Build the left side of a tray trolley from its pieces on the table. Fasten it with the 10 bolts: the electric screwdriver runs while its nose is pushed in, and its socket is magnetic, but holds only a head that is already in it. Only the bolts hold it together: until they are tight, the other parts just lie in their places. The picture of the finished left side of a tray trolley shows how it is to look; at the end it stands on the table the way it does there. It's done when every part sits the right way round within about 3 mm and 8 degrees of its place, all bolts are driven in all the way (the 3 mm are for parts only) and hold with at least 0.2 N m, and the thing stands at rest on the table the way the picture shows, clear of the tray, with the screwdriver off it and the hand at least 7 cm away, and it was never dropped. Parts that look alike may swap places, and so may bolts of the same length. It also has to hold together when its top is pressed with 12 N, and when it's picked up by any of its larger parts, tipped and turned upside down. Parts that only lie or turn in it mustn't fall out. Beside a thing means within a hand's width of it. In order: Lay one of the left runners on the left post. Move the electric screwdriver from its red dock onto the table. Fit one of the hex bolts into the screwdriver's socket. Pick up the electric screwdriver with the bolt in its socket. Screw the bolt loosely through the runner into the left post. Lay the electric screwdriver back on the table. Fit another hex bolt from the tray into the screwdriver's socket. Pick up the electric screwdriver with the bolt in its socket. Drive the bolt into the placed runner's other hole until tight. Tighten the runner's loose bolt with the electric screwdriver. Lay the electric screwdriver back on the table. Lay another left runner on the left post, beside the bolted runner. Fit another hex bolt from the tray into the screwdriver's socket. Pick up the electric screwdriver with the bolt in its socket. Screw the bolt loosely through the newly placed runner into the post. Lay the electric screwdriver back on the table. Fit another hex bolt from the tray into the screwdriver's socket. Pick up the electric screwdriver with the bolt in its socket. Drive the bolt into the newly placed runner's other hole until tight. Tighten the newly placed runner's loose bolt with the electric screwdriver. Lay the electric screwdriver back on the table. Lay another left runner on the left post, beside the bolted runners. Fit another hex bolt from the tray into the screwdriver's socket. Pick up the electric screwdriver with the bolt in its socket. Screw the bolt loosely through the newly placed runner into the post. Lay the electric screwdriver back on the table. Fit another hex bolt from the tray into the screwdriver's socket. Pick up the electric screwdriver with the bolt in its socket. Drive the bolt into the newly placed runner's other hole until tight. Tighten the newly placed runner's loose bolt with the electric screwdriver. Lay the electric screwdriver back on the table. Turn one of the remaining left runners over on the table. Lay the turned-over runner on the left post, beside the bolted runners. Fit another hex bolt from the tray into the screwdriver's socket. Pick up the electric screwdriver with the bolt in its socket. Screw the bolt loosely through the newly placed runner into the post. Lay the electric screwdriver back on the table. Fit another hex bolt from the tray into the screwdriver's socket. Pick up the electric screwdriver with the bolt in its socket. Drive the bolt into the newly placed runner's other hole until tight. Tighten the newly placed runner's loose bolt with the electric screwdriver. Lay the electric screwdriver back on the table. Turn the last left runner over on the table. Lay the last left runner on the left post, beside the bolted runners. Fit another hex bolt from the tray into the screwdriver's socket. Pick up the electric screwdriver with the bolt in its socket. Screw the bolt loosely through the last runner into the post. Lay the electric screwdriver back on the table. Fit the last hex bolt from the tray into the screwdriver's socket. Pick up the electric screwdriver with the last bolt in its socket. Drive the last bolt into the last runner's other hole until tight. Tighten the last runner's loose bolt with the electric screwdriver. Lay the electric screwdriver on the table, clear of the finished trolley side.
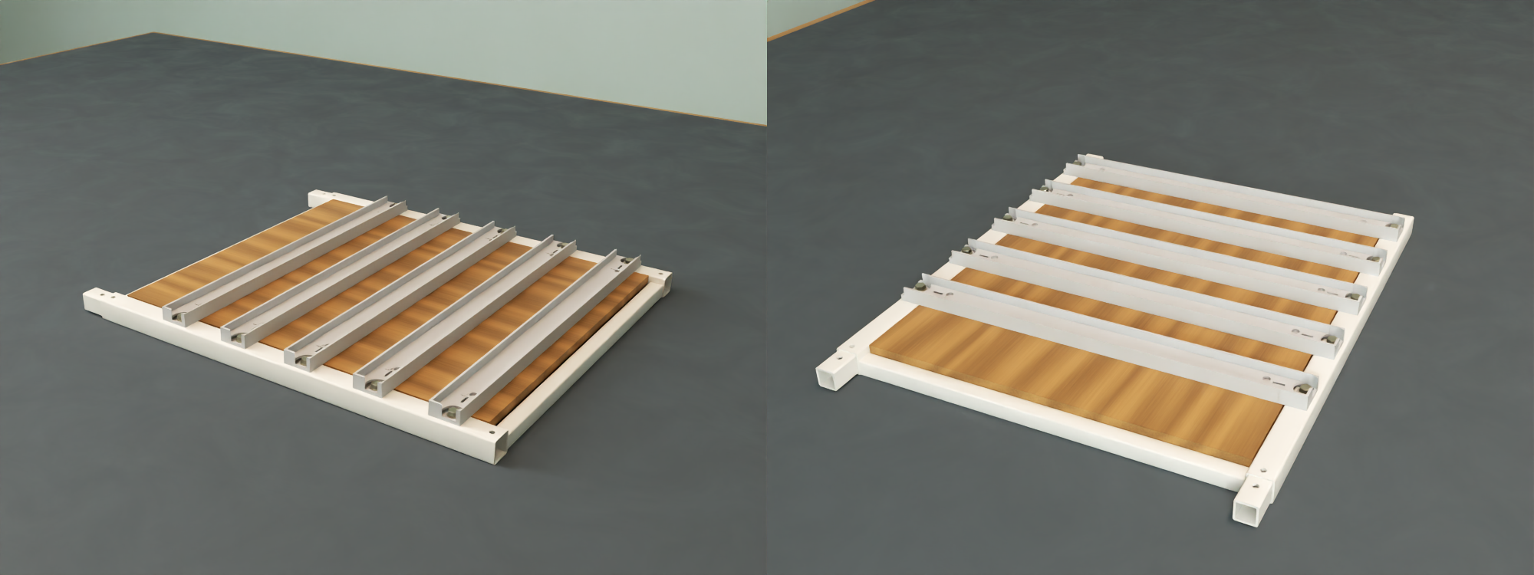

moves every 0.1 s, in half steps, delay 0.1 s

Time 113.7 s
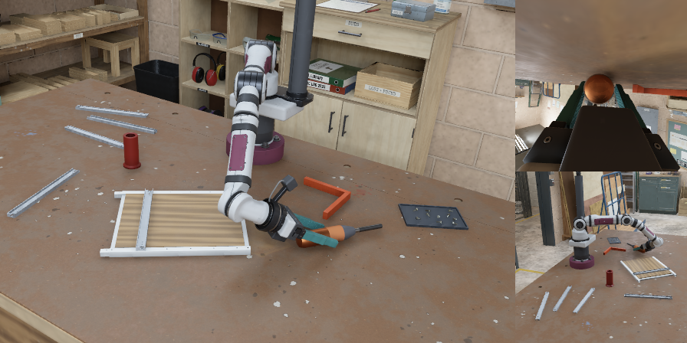C527 R550667505582547533463500593054

R516454507494494503500
R536460514486486509500
R562476525477476516526
R576490530470468518500
R577496528465464520500
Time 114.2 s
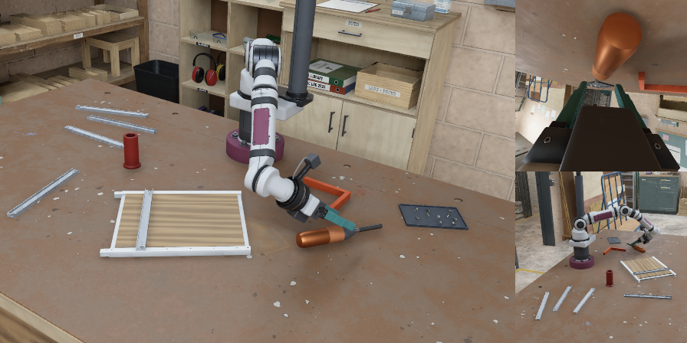C527 R562659510571561536448511585061

R573500527465464520500
R572500526465462520500
R570498524467460518500
R567496522468460520500
R566496520467460518500
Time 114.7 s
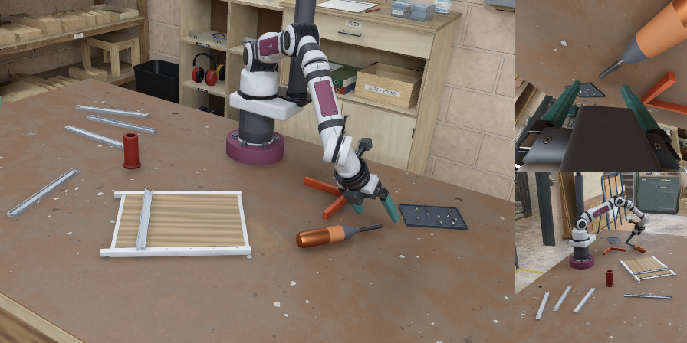C527 R581659517544583534419521555080

R566494520467458518500
R567494519468458517500
R569494520470458518500
R571492520470456518500
R571490520471458517500
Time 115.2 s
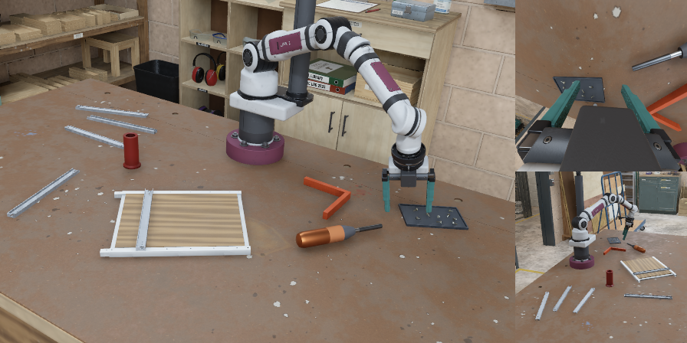C527 R600657522517597519402515512080

R570490519474460514500
R569492517476464514500
R561496516481470512500
R550502514485478508500
R533508509490484505500
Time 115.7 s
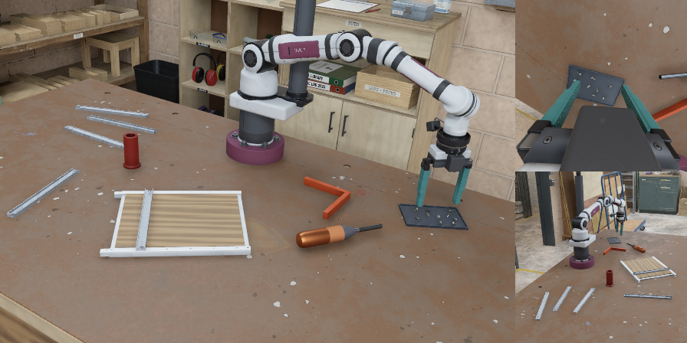C527 R616655527502600502402502480080

R516514504494492503500
R506512500
hold
hold
hold
hold
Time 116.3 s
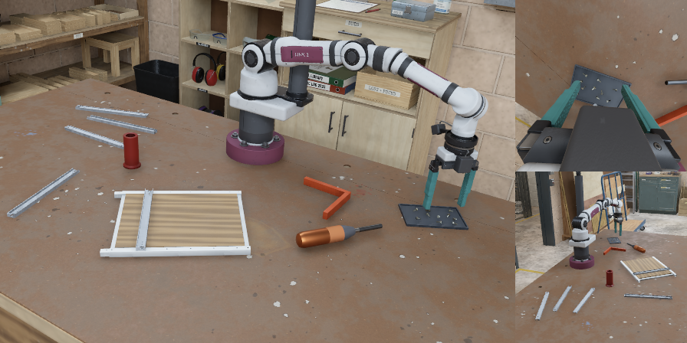C527 R619657527500600500403500476080

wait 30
R500498500500492500500
R499492501500480500460
R496494504500466500460
R492502509500454500460
R488510510500444500460
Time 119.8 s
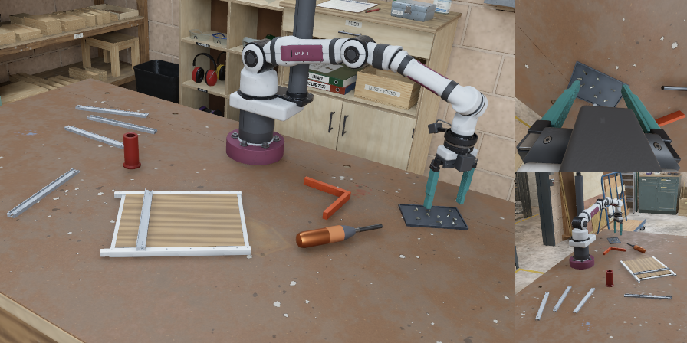C527 R618657528500600500409500459067

R488512510500440500460
R489510509500438500464
R489508509500436500500
R488510508500436500500
R489508509500438500500
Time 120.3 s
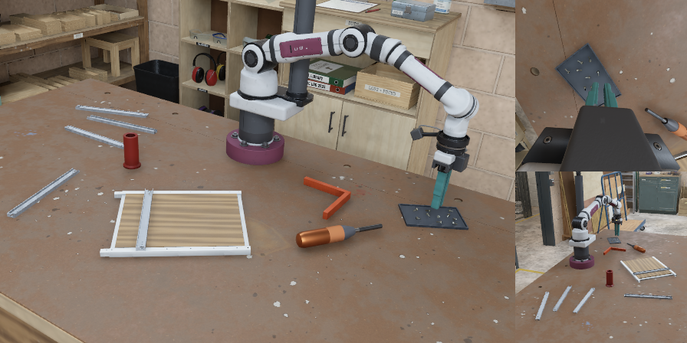C527 R615660531501600500446500416009

R489508509500438500500
R488508510500438500500
R489510509501442501500
R490514507501446501500
R493516504500458500500
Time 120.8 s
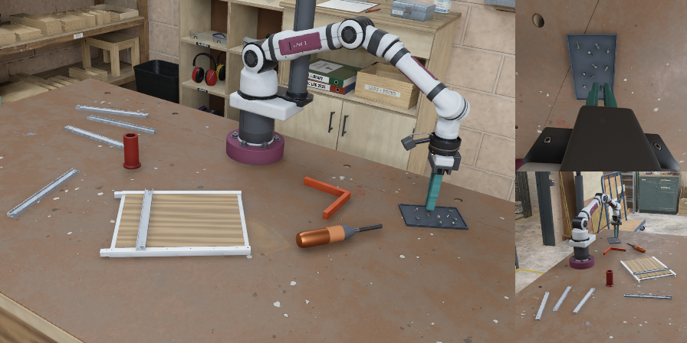C527 R612662533501600501500501400009

R497514500500476500500
R500510500500490500500
R500504500500496500500
hold
hold
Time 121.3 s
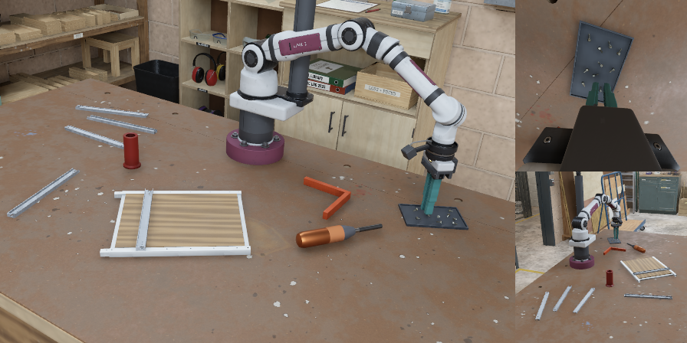C527 R611665533501600501517501401009

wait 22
R500502500
R497506500500504500500
R494510497500508500500
R491514497500512500500
R491516497500512500500
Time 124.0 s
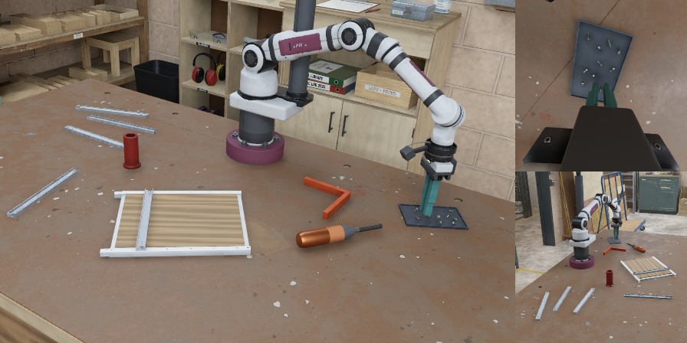C527 R610666533501600501513501401009

R496514499
R499510499
R501506499
R500504500
hold
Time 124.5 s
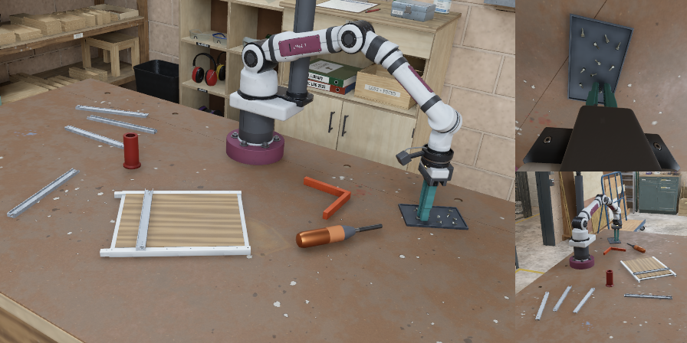C527 R610669533501600501509501400009

hold
R500500500500502500500
hold
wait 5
R500502500
R500504500
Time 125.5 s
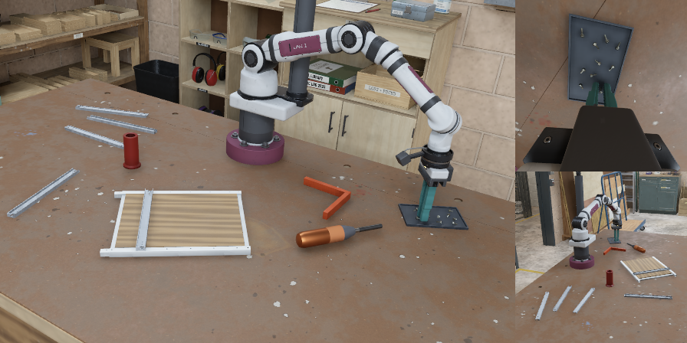C527 R609669533501600501508501400009

R500506500
R500506500
R500506500
R500500500
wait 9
R501500501497498500500
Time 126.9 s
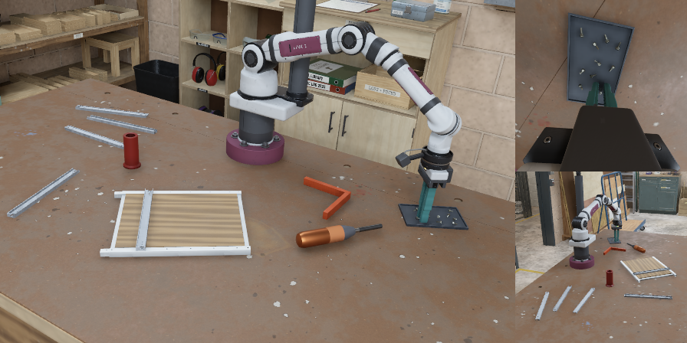C527 R609670533501600501508501400009

hold
hold
hold
R500500500500500500491
hold
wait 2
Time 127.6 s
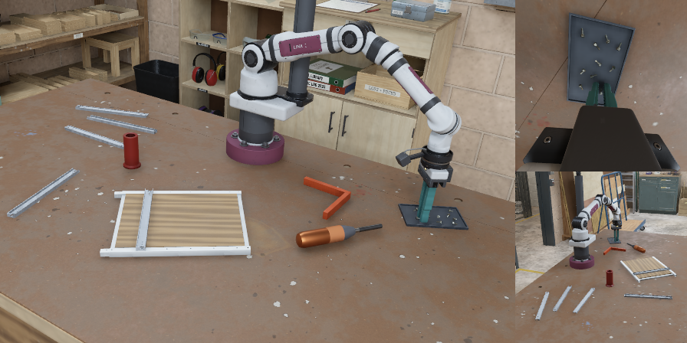C527 R610670533501600499509499400002

hold
hold
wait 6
R500498500
R500492500
R500484500
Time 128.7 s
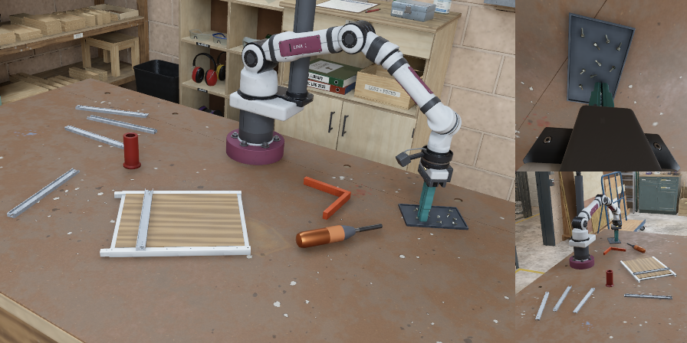C527 R610670533501600500509499400002

R487476493500496500500
R470470483501490501500
R448474468501482501500
R432480459501474501500
R428480457501472501500
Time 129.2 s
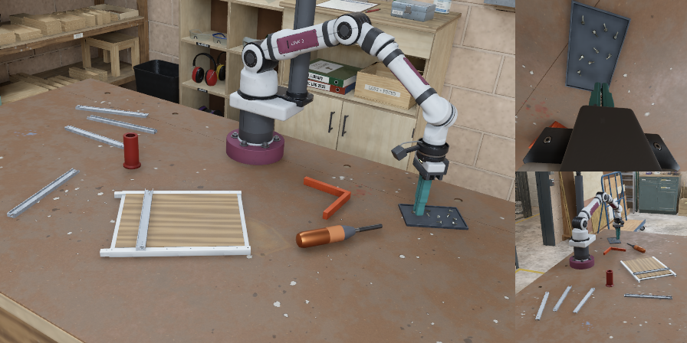C527 R602664528501600500518500402002

R433480460500474503500
R445488468500480503500
R458498477500486503500
R474506487499492501500
R490512493
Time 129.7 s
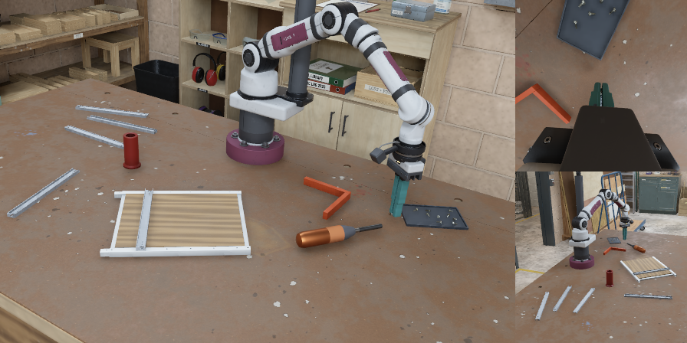C527 R587661520500600501537501407002

hold
R500504500
hold
R500500500
hold
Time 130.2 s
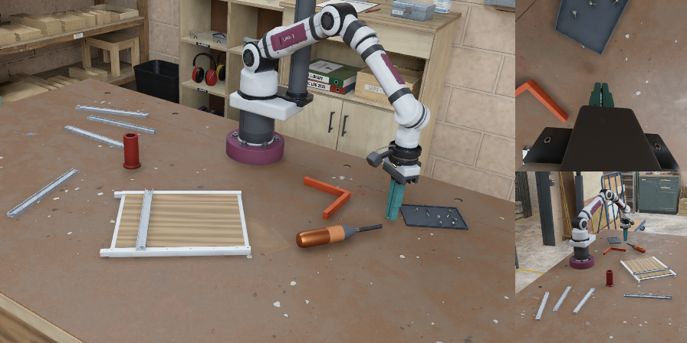C527 R586662519500600500537500407002

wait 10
R500502500
R499508499
R499514499
R499516499
R499516499
R499512499500498500500
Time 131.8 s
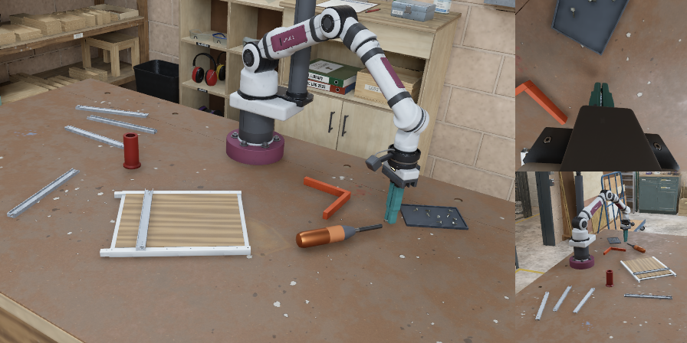C527 R586665519500600500537500407002

R497508497
R494506497
R494504497
R494502497
R496502499
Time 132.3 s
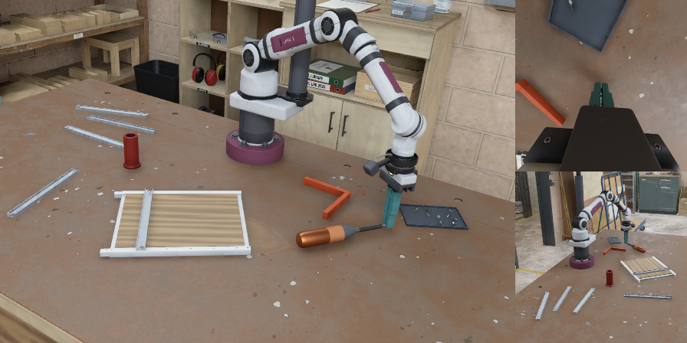C527 R585667518500600500538500407002

R496502499
R497504500
R497504500
R497502500503500494500
R497498500508500483500
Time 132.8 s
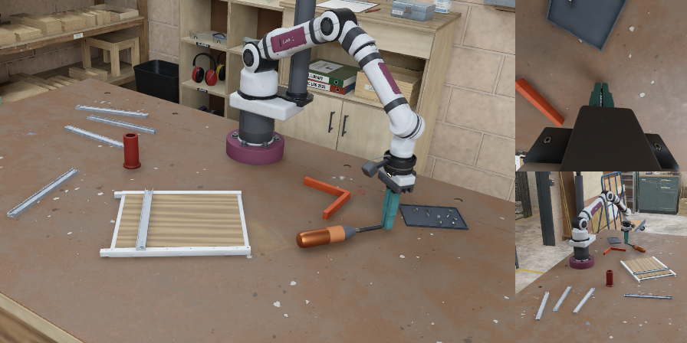C527 R584668518501600500538500408002

R496496499512500476500
R496494499512500473500
R497494497509500476500
hold
hold
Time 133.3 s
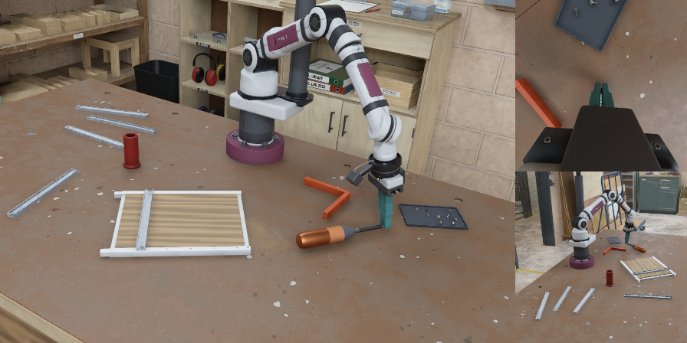C527 R584666518523597509538500407002

hold
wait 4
R500500497500502500500
R500500494
R501500493500502500500
R503500491500504500500
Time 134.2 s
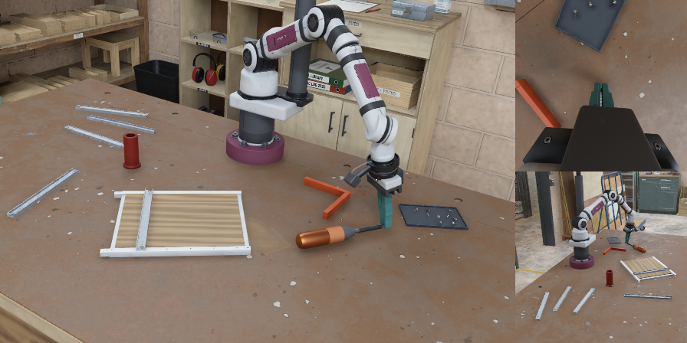C527 R584666517523597509537500407002

R503500491
R503500491500502500500
R501500490499502501500
R503500491499504501500
R503500491499504499500
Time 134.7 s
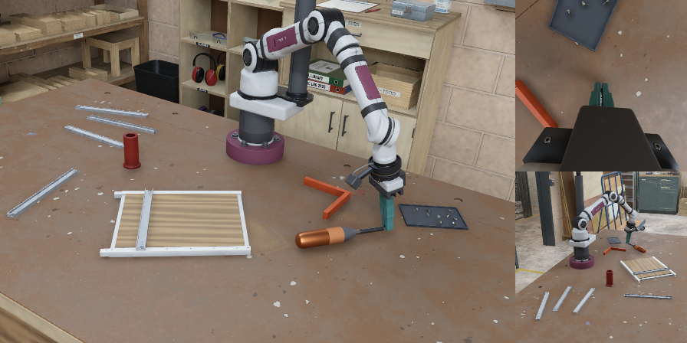C527 R585667515522597509534501406002

R503500491
R503500491500502500500
R501500493500504500500
R501500493500504500500
R501500490
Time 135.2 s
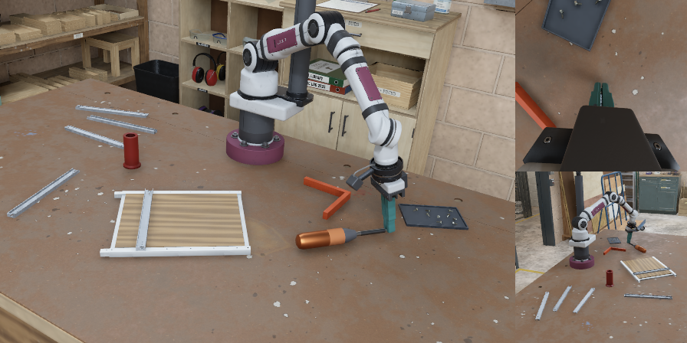C527 R585666513523597508531500405002

R501500490500502500500
R503500491499504501500
R503500491
R503500491500502500500
hold
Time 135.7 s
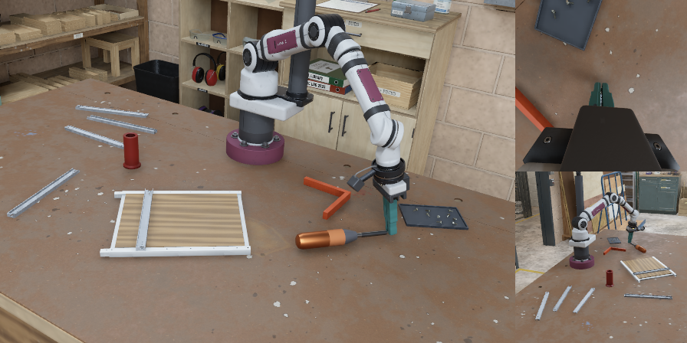C527 R586667511522597507529501404002

R500500497499502499500
hold
hold
hold
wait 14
R499500499500500500514
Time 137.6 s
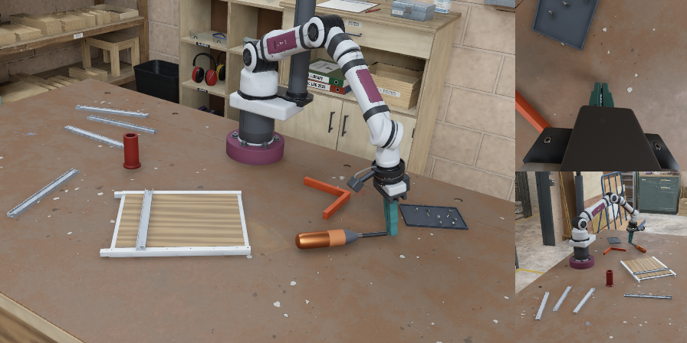C527 R586666510523597507528500404002

R497500497500500500509
hold
R500500500
hold
hold
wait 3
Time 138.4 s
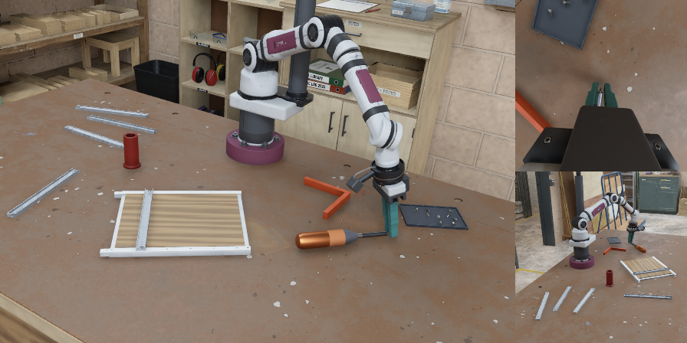C527 R586667510523597507528500404011

hold
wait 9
R506498503
R513496504
R513482504504508498500
R506462503508522497540
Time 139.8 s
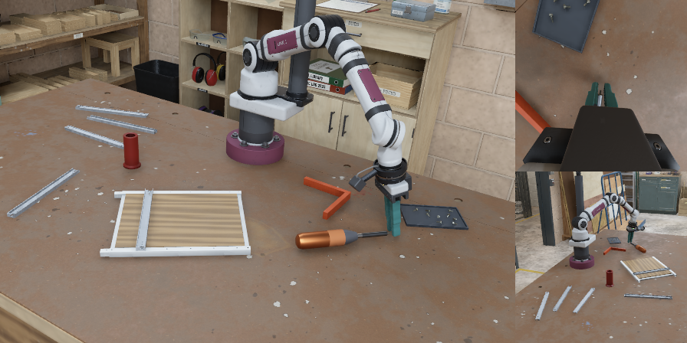C527 R588665511524597507526501403011

R494452500515536495540
R482456502520548494540
R473468505524554492537
R466480510527554492500
R465488514528554493500
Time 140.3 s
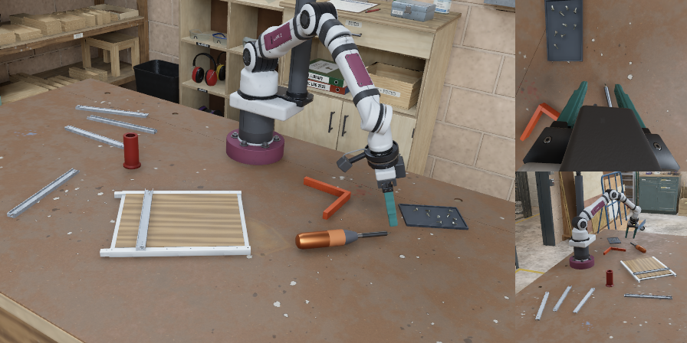C527 R582655512534593512483519403060

R467494515530554495500
R467496515531552496500
R467498518531552496500
R470498518531552496500
R470498518534550496500
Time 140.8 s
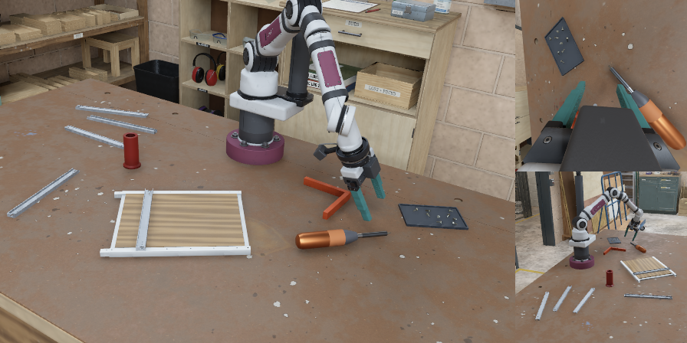C527 R574654516546587517442544432060

R468498517535550497500
R469498515535548497500
R471498511537548496500
R472498507538548497500
R473498502540546499500
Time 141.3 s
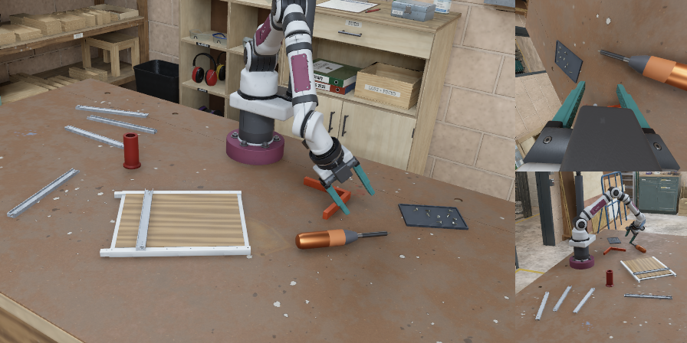C527 R565653519558579520423562482060

R473498497540546499500
R476498488541546497500
R481498479542544498500
R483498474542542498500
R486498471544542497500
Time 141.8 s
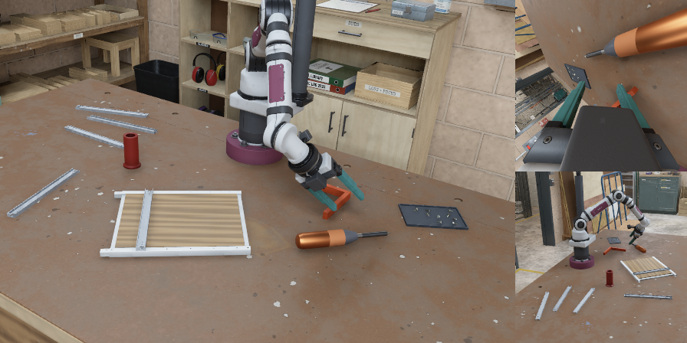C527 R559652515569569522429559539060

R489496468544540497500
R489496465545540498500
R487498464545538498500
R485500464547538497500
R482502467547536497500
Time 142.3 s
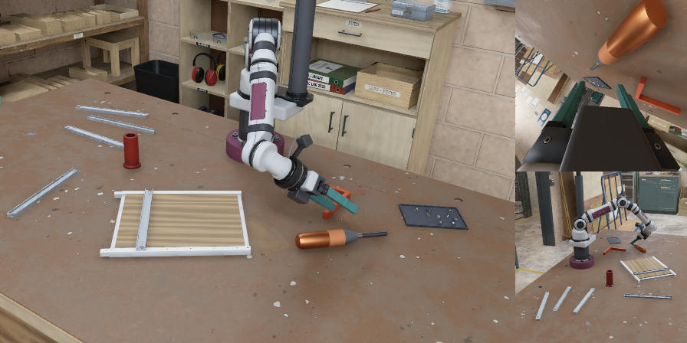C527 R556652506579557523452533581060

R478506468547536497500
R478514477542530498500
R483524486534524499500
R490526493523516499500
R496520496510508498500
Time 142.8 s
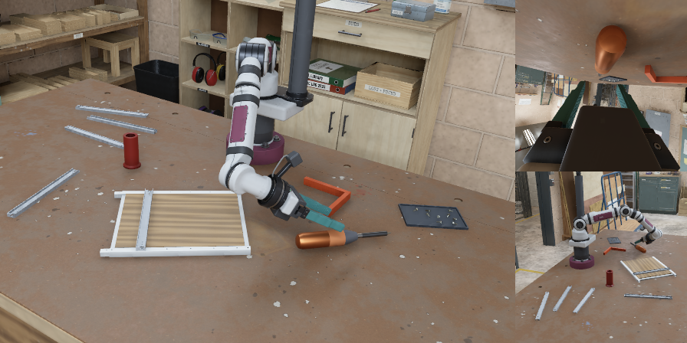C527 R551656501585548522474502597060

R499512499
R500506500500502500500
hold
hold
hold
hold
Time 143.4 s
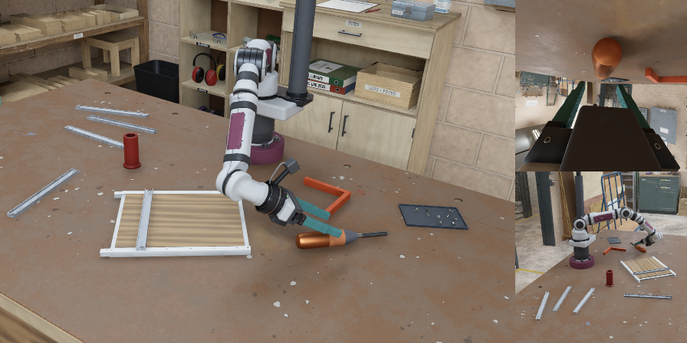C527 R551658500586547521476501597060

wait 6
R500504500
R500512503
R500524503500500500490
R499534501
R500538500
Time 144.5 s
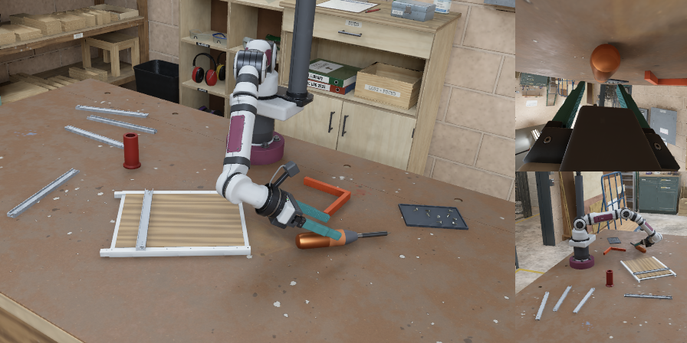C527 R551661501586547521476501597058

R500532500
R500522500
R500514500
R501508499
hold
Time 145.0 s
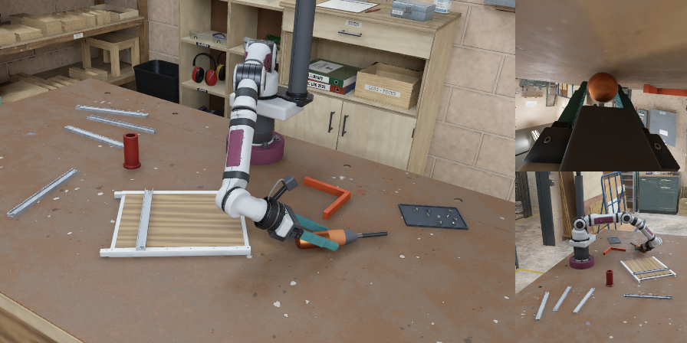C527 R551668501586547521476501597050

hold
R500500500500500500460
R500500500500500500460
R500500500500500500460
R500500500500500500460
